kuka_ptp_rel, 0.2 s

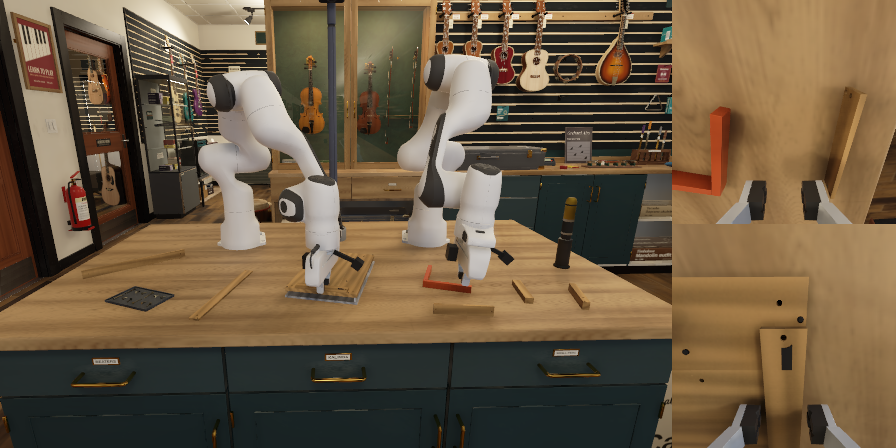R joints 19 34 14 119 -17 28 -29, 539 -36 42, 0 0 -100, 96 -26 0, 36. L joints -13 23 15 133 0 25 84, 576 325 73, -2 -10 -99, 99 -12 -1, 27. Camera 1476 -19 463, -97 2 -26, 2 100 -1

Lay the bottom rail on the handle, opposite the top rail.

L: PTP_REL {A1 -7.23, A2 4.07, A3 5.15, A4 -4.68, A5 7.54, A6 3.04, A7 -9.68}
L: GRIP(22.0)
